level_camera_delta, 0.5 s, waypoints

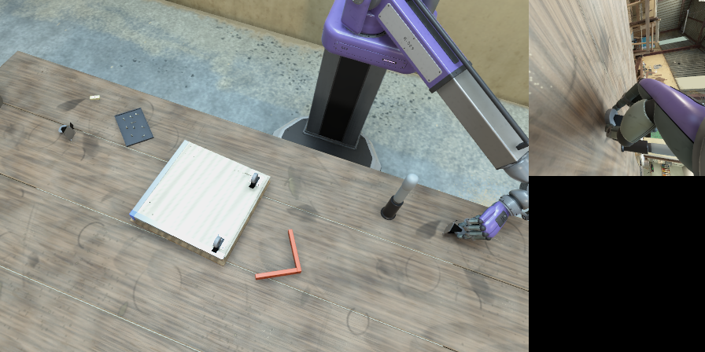R 662 1074 498, -60 77 20, -44 -12 -89, 9, tips 15 25 122, 17 66 123, 7 32 70, -8 29 65, -17 31 57. Base. Camera 1107, 5 85 53, 100 -5 0

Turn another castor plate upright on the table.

R499463500515478513491t504522493i502479494m500500500r500501499l501499502 B500500500
